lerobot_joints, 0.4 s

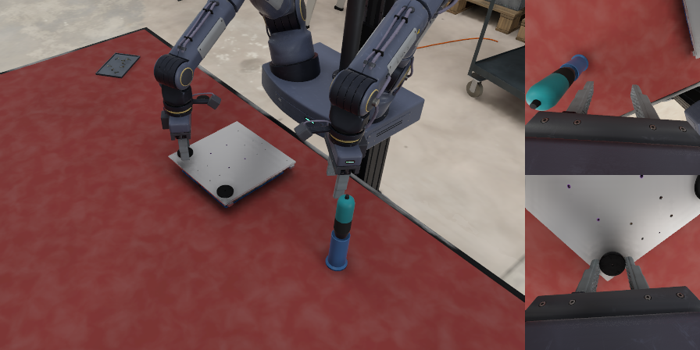R joints -38 64 -29 61 9 66 51, 572 17 72, -1 1 -100, 54 84 0, 40. L joints 24 16 4 91 -19 67 -46, 432 405 164, 1 -5 -100, -53 -85 4, 58. Torso joints 430. Base. Camera 1029 912 872, -46 -58 -67, -79 62 0
{"right_j1.pos": -37.9, "right_j2.pos": 64.2, "right_j3.pos": -29.3, "right_j4.pos": 61.3, "right_j5.pos": 8.9, "right_j6.pos": 66.0, "right_j7.pos": 50.8, "right_grip.pos": 36, "left_j1.pos": 24.4, "left_j2.pos": 16.5, "left_j3.pos": 3.9, "left_j4.pos": 90.9, "left_j5.pos": -18.5, "left_j6.pos": 66.6, "left_j7.pos": -46.3, "left_grip.pos": 53, "t1.pos": 429.6, "forward.pos": 0.0, "left.pos": 0.0, "turn_left.pos": 0.0}

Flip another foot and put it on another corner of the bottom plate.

{"right_j1.pos": -37.8, "right_j2.pos": 65.4, "right_j3.pos": -29.4, "right_j4.pos": 61.4, "right_j5.pos": 8.7, "right_j6.pos": 64.9, "right_j7.pos": 51.0, "right_grip.pos": 1, "left_j1.pos": 22.9, "left_j2.pos": 16.3, "left_j3.pos": 3.5, "left_j4.pos": 91.9, "left_j5.pos": -21.7, "left_j6.pos": 65.9, "left_j7.pos": -44.2, "left_grip.pos": 53, "t1.pos": 429.6, "forward.pos": 0.0, "left.pos": -0.1, "turn_left.pos": 0.0}
